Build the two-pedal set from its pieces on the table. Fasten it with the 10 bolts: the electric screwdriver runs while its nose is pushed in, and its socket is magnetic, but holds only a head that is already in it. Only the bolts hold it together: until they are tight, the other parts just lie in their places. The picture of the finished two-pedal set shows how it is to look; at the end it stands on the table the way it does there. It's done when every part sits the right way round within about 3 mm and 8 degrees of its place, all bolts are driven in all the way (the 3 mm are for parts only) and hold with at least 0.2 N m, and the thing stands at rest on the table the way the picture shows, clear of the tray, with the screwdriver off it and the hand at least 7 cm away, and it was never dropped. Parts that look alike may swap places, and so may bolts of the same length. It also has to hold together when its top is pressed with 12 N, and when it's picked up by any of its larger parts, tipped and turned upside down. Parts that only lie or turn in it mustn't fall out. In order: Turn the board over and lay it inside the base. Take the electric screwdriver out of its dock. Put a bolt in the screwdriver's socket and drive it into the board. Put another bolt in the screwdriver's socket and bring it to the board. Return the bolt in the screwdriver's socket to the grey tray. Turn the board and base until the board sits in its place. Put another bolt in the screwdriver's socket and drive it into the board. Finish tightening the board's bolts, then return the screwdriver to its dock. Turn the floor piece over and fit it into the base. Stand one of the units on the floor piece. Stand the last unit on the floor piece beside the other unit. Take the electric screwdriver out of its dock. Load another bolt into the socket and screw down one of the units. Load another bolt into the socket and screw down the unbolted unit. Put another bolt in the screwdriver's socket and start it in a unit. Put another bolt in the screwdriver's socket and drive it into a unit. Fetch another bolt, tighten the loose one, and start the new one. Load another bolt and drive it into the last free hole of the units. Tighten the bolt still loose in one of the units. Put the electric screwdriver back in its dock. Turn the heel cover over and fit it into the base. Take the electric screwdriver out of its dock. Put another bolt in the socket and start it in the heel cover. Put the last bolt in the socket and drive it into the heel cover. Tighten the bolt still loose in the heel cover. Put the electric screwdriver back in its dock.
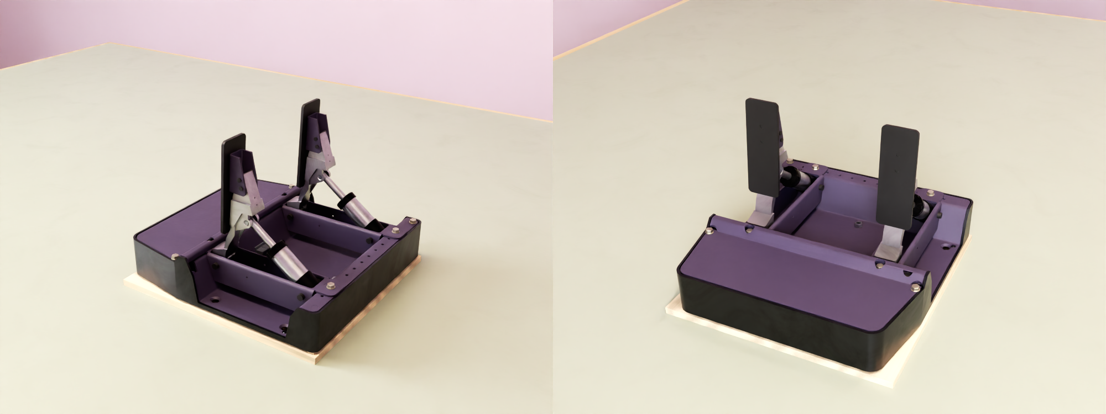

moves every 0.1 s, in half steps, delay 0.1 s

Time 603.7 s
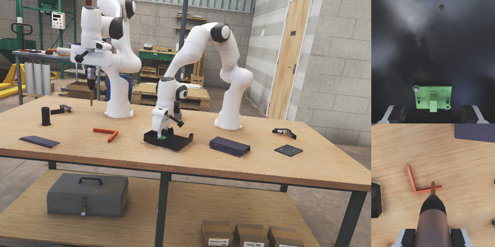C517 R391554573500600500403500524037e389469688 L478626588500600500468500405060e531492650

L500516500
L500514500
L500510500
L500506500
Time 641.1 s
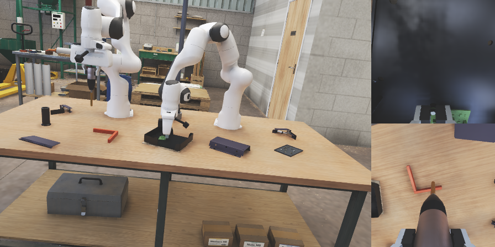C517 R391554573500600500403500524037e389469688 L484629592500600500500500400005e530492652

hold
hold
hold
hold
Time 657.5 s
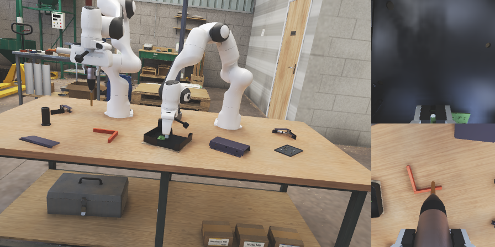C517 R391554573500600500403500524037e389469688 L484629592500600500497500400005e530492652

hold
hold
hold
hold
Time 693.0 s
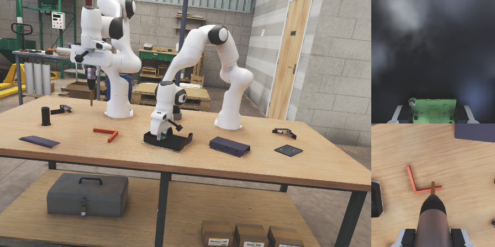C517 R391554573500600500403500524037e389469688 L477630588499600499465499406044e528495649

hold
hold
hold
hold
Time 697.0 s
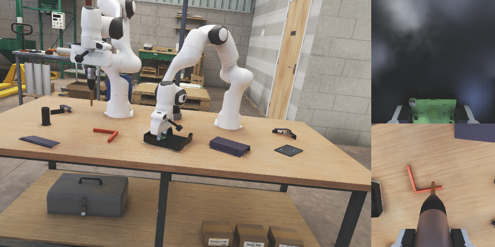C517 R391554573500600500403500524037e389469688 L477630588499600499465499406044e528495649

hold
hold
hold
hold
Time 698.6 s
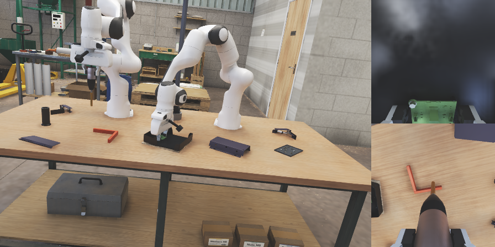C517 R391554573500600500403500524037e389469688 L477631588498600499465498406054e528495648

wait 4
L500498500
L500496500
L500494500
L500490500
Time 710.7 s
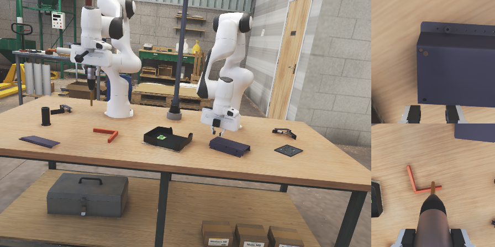C517 R391554573500600500403500524037e389469688 L551618588498600500591501458027e557476655

L584504498500450500497e509502489
L584506498502452499500
L584506498502452499497
L585506500501452497500
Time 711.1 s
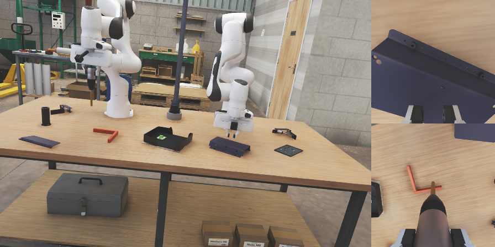C517 R391554573500600500403500524037e389469688 L570619588498600500600501494021e560476652

L585504500499452498497
L585506500500450500500
L585508500500450500497
L585508500502452499500
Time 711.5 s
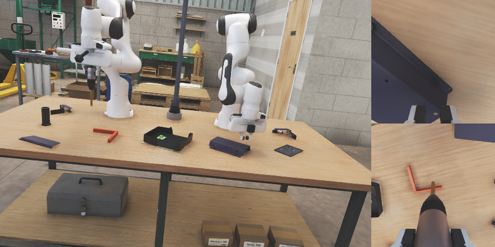C517 R391554573500600500403500524037e389469688 L588621588499600499595501531015e563478648

L584504498501452497497e499514473
L586502498499450498500
L586504498500450500500
L589506499502452499500
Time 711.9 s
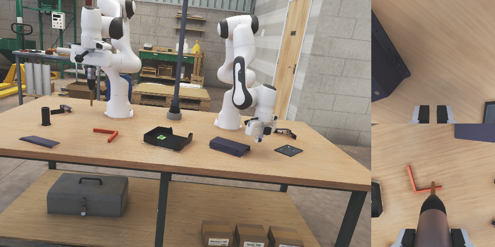C517 R391554573500600500403500524037e389469688 L606622588499600499578501563008e564481642

L589508499501452497500
L587510499499452498500e508528457
L587510499500452500500
L583512501500454500500
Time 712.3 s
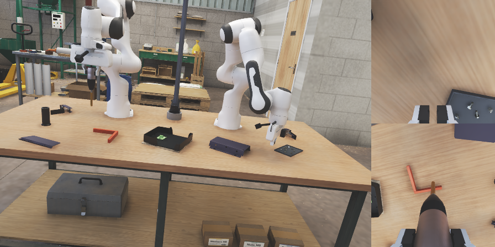C517 R391554573500600500403500524037e389469688 L625624588500600500550500587008e566486633

L575514502499460498500
L558514501499470498500
L539510501500480500500
L522508503500488500500
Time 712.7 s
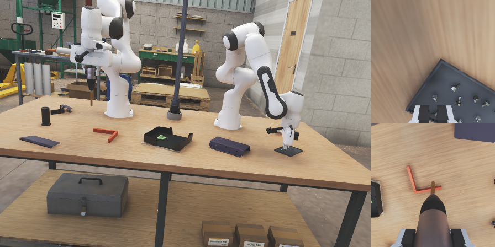C517 R391554573500600500403500524037e389469688 L641626588500600500522500598008e570492625

hold
L502500499
hold
L500500500
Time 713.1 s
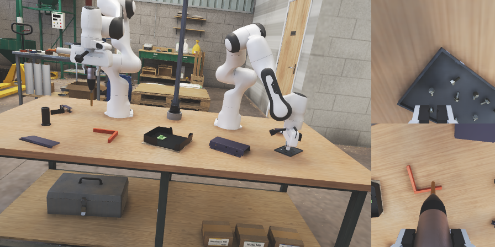C517 R391554573500600500403500524037e389469688 L644627589500600500516500599008e572494623

hold
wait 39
L502504499500498500500
L504508499500494500500
L504512499500492500500
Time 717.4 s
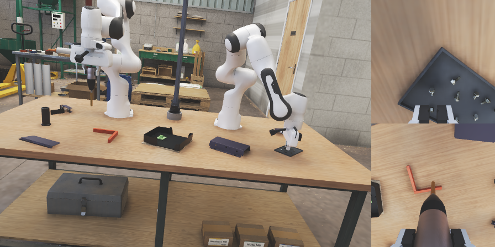C517 R391554573500600500403500524037e389469688 L644628588500600500516500599008e572494623

L504514499498494501500
L504516501500496500500e498514488
L503514503500496500500
L498510501
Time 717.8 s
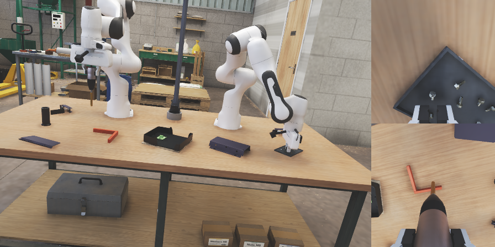C517 R391554573500600500403500524037e389469688 L645631588500600500511500599008e572497621

L501506502
L499506498
L500506500
L500504500
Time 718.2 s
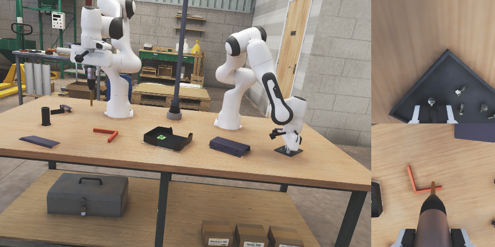C517 R391554573500600500403500524037e389469688 L645632588500600500510500599008e572498619

hold
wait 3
L501500497500500500497
hold
L500502500
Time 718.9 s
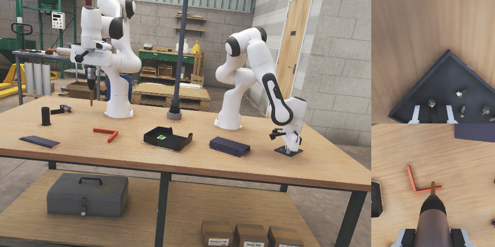C517 R391554573500600500403500524037e389469688 L645633588500600500510500599008e572499619

hold
hold
L500502500500500500497
hold
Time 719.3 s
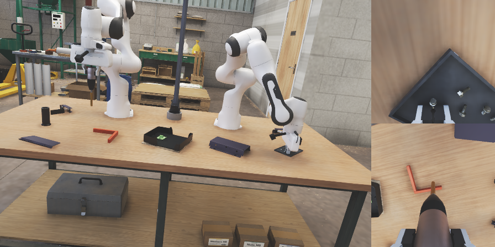C517 R391554573500600500403500524037e389469688 L645633588500600500510500599003e572499619

L500500500
L500496500500500500506
L500490500
L500486500
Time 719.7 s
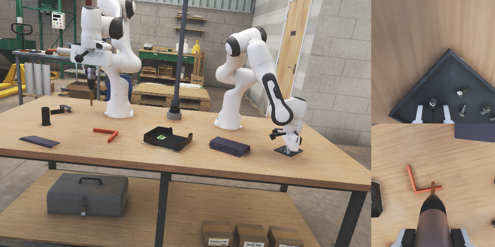C517 R391554573500600500403500524037e389469688 L645633588500600500510500599002e572498619

L500482500
L500482500
L500486500
L500492500
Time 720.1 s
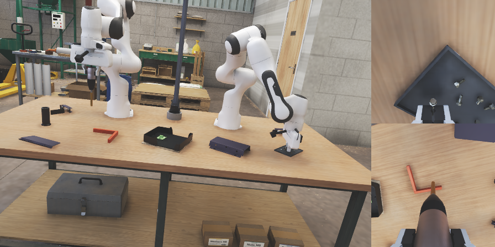C517 R391554573500600500403500524037e389469688 L645629588500600500510500599002e572496622

hold
hold
hold
hold
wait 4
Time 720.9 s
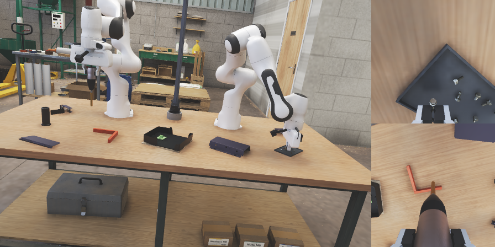C517 R391554573500600500403500524037e389469688 L645628588500600500510500599002e571495622

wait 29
R502498499 L498500501500500500490
R511498500499500498500 L492494501
R526496502501498496500 L481484500501500502500
R551494506499496492500 L464472500500500506500
R573492509500496487500 L447466499500498513500
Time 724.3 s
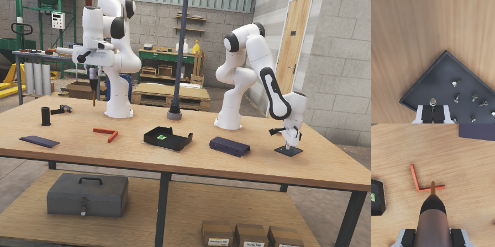C517 R395554573502600500403502523037e389469688 L642626588499600500510500599002e571494624

R592492508499496485500 L429462497501498515500
R603494509499494484500 L416460497502498518500e487456560
R607494509498494482500 L408458498501498521500
R607494509500494481500 L408458498501498521500
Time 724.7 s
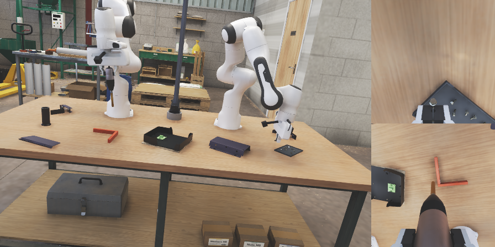C517 R415553575513599499403513519037e389469689 L626618588488599500508501600002e568485635

R604494508500494481500 L408460498501498521500
R605494510498494482500 L408462496501498521500
R605492510498494482500 L408464496501498521500
R607494509498494482500 L408464498503498520500
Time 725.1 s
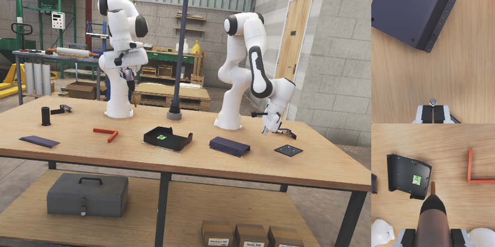C517 R437552577526597499405526515037e390469688 L607609587473596500506502600002e572475650

R605494510497494480500 L408466498501498521500
R604494513497494480500 L408466498501498521500
R604494513498494482500 L408466496500498519500e573496551
R605496510498494482500 L408464496500498519500
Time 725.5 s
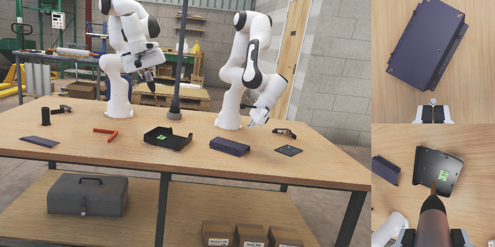C517 R460551580539592500408539511037e392469684 L587602586460592500504501600002e587471665

R604494508496496482500 L407466494501498521500
R604494508495496480500 L407466494501498521500
R606492507495494480500 L406466497501498521500
R604494508497496480500 L406464499501500521500e522504507
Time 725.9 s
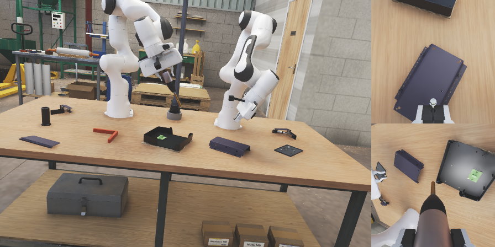C517 R482550582551586499414551506037e398469679 L567595585448585500502501600002e595471671

R603496509495496480500 L415468498502500518500
R603502509496496482500 L429474497501498516500
R594506508497496484500 L449482501500498513500
R582508505497496486500 L469488502501500508500
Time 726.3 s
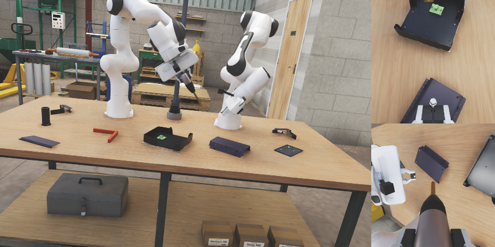C517 R504551584561579499421561503037e406469673 L550589585438578500501500600002e598472672

R558504503497498491500 L485494501
R536504500498500494500
R516500499
hold
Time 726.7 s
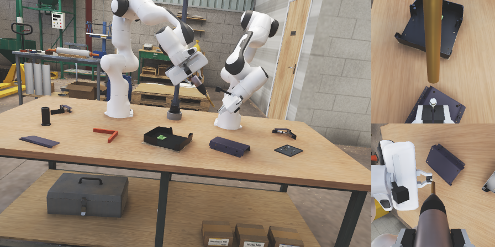C517 R515552585566576499424566500037e413471669 L547587585436577501501500600002e598472672

hold
hold
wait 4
R500498500499500498500
hold
